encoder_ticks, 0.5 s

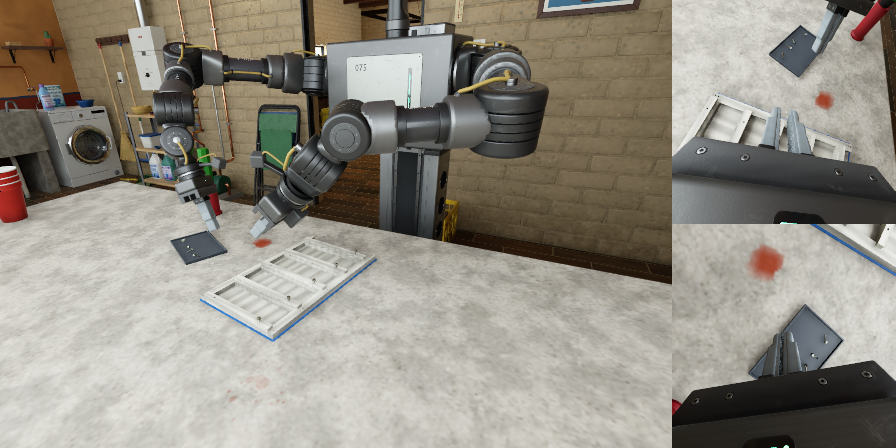R joints 101 41 -122 98 -46 17 25, 541 -248 48, 0 37 -93, 83 52 21, 2. L joints 81 20 -87 86 -47 7 73, 580 -40 99, 6 -71 -70, -99 -11 3, 11. Torso joints 645. Base. Camera 1031 457 388, -75 -52 -40, -56 83 -3
3198,2517,661,3160,1522,2240,2332,2,2965,2271,1054,3025,1518,2129,2874,11,645,0,0,2048

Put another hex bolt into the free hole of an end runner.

3189,2551,640,3196,1654,2275,1807,0,2894,2244,1087,3145,1606,2052,2864,11,650,0,0,2048
